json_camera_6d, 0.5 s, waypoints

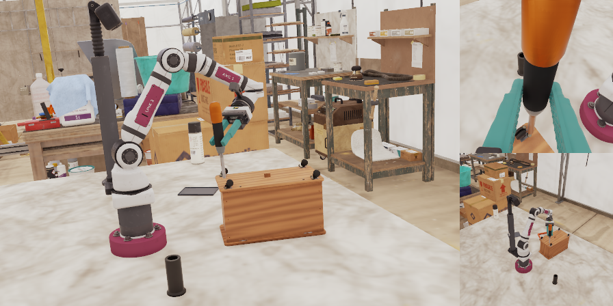R -31 -34 1470, -44 67 -60, -83 -3 56, 29. Camera 608, -8 -97 -22
{"arm": {"position": [-0.031, -0.034, 1.470], "rotation": [-0.357, -0.740, -0.569, -0.825, -0.035, 0.564], "gripper": 0.029}}

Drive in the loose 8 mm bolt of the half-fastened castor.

{"arm": {"position": [-0.031, -0.041, 1.465], "rotation": [-0.355, -0.744, -0.565, -0.825, -0.034, 0.564], "gripper": 0.000}}
